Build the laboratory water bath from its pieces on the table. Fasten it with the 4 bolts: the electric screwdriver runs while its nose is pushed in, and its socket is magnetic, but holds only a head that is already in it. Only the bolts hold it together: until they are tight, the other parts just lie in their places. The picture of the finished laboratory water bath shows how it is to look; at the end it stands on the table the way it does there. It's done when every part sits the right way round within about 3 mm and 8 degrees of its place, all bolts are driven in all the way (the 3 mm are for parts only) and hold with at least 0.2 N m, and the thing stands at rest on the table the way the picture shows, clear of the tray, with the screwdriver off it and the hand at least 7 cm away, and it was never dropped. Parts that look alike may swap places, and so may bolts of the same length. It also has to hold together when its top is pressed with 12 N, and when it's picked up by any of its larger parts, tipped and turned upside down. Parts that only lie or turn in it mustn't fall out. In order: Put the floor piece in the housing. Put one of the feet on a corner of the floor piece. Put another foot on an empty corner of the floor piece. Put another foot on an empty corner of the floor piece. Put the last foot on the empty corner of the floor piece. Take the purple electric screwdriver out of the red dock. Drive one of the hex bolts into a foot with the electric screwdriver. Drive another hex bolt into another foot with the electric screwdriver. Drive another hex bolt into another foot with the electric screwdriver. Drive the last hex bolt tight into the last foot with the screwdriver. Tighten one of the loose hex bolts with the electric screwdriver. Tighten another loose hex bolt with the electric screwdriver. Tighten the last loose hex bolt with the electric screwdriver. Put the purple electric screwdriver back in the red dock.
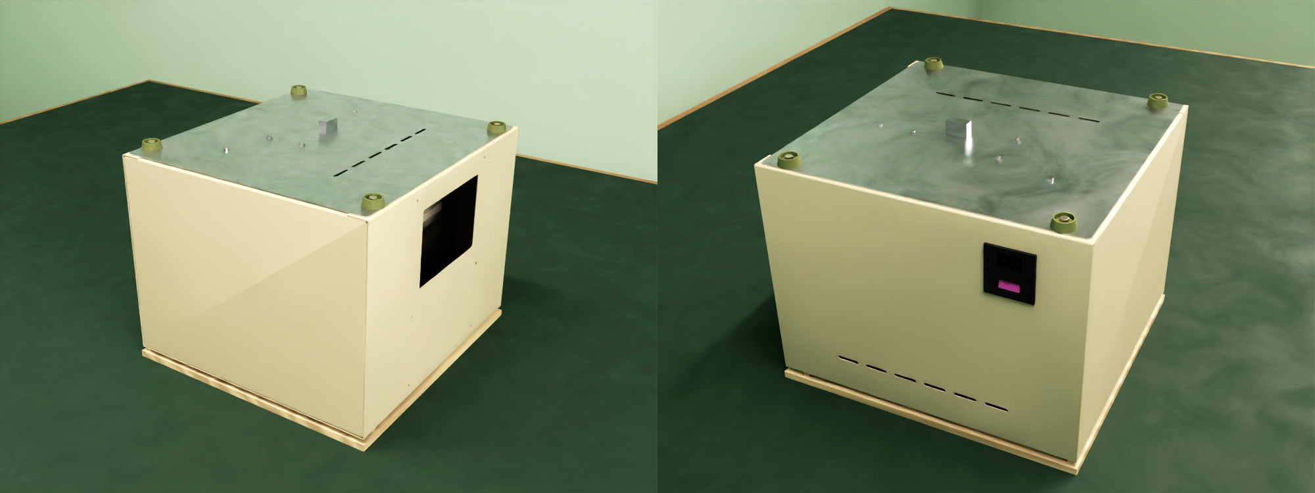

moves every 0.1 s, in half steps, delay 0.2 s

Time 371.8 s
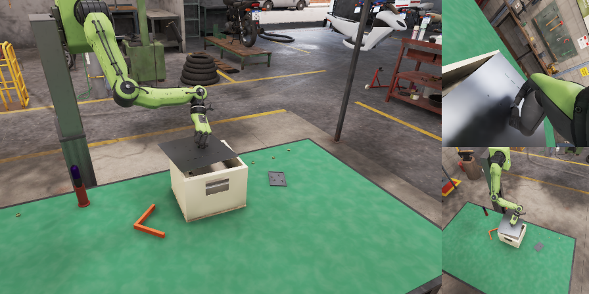C530 R479657519472594479546494412000t517534607i519552607m506545563r490543555e411599527

R527514490506508497500
R510518499504506499500
R501516501504504499500
R499512501t501512492
R499504501
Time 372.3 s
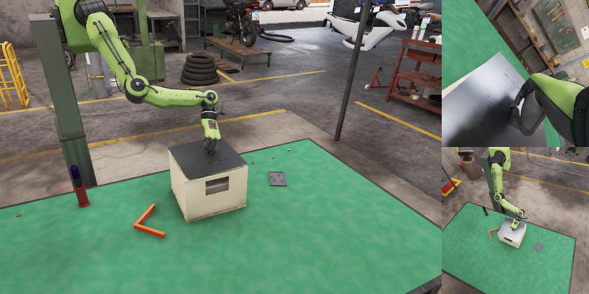C530 R486661516472595486540498408000t517534607i519552607m506545563r490543555e417599532

hold
hold
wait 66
Rt502513492
hold
hold
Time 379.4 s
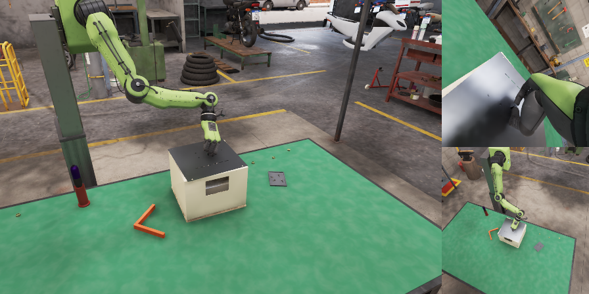C530 R486662516472595486540498408000t517534607i519552607m506545563r490543555e417599533

Ri504484486
hold
Rt501513492
hold
hold
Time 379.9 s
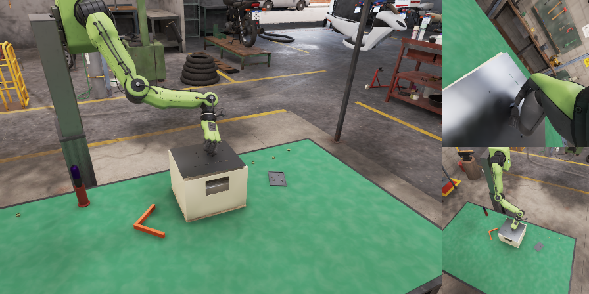C530 R486662516472595486540498408000t518534607i519552607m506545563r490543555e417599533

hold
hold
hold
hold
hold
hold
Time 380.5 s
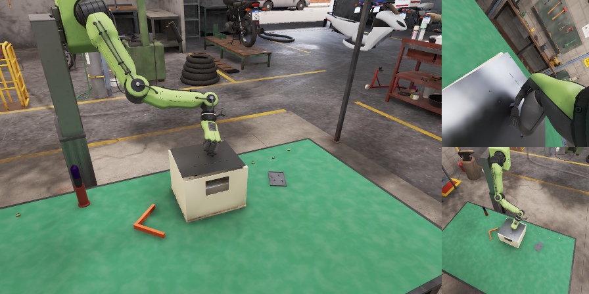C530 R486662516472595486540498408000t518534607i519552607m506545563r490543555e417599533

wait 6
Rt500513492
hold
hold
hold
hold
hold
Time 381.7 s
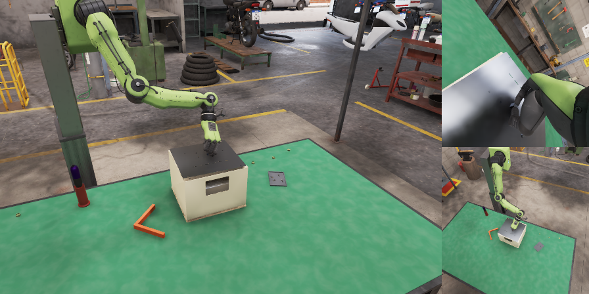C530 R486662516472595486540498408000t518534607i519552607m506545563r490543555e417599533

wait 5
R500498503501500501500
R501500504503496503500
R501500507503494503500t500513491
R501498507501494501500
R500500506501496501500
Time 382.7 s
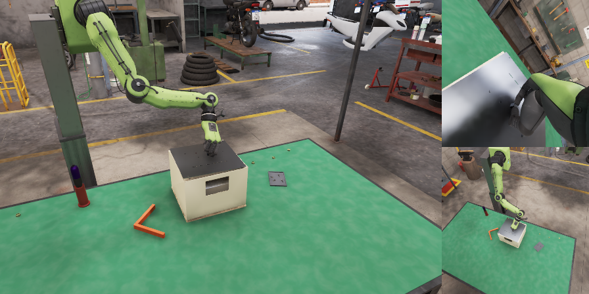C530 R486663516471595486542499409000t518534607i519552607m506545563r490543555e417599533

R500502503
R500502503
R500502503501500499500
R500504503
R500504503
